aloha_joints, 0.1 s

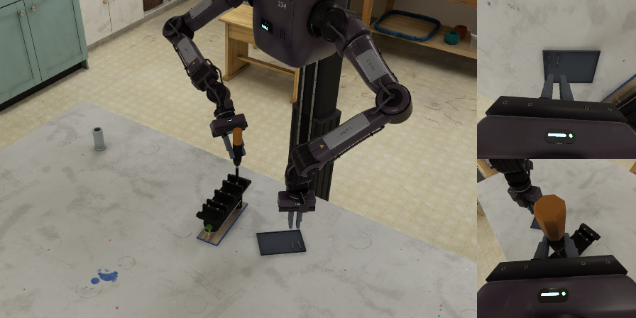R joints 49 30 -85 106 -28 -22 58, 393 136 247, 20 74 -65, 97 -26 0, 28. L joints 22 68 -59 96 -57 -24 -22, 346 370 85, 0 0 -100, 81 -59 0, 12. Torso joints 889. Base. Camera 1302 1258 1332, -50 -62 -61, -78 62 1
[0.389, 1.187, -1.027, 1.669, -0.992, -0.414, -0.393, 0.11, 0.856, 0.521, -1.483, 1.856, -0.492, -0.387, 1.008, 0.25, 0.889, 0.000, 0.000, 0.000]

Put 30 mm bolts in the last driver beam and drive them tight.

[0.389, 1.187, -1.027, 1.670, -0.991, -0.414, -0.393, 0.11, 0.847, 0.522, -1.489, 1.850, -0.478, -0.384, 0.993, 0.00, 0.889, 0.000, 0.000, 0.000]
